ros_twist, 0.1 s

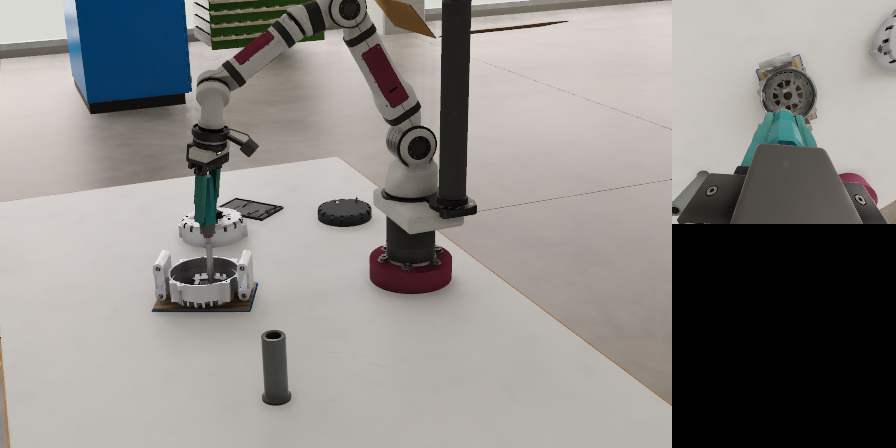R 407 -51 948, 11 -11 -99, -73 -69 -1, 31. Camera 748 1583 1561, -32 -87 -36, -93 36 -2

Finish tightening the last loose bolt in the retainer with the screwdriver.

twist: {linear: {x: 0.091, y: -0.034, z: 0.011}, angular: {x: 0.00, y: 0.00, z: 0.00}}
gripper: {position: 0.000}
